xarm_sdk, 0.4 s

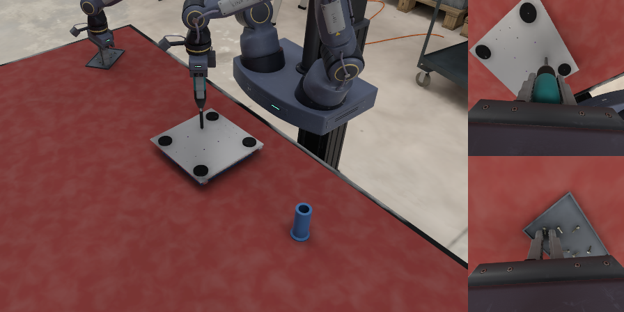R 489 -556 17, 0 0 -100, 6 -100 0, 10. L 456 35 182, 0 0 -100, -58 -81 0, 35. Base. Camera 1029 912 872, -46 -58 -67, -79 62 0
right.set_servo_cartesian([489.0, -555.9, 16.7, 179.9, 0.0, 3.6])
right.set_gripper_position(74)
left.set_servo_cartesian([455.6, 35.4, 182.4, -179.7, -0.1, -35.7])
left.set_gripper_position(269)
base.move(0.0, 0.0, 0.0)

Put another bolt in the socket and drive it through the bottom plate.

right.set_servo_cartesian([488.4, -555.1, 14.8, 180.0, 0.1, 3.7])
right.set_gripper_position(10)
left.set_servo_cartesian([456.4, 35.5, 177.8, -179.8, 0.0, -35.8])
left.set_gripper_position(8)
base.move(0.0, -0.1, 0.0)
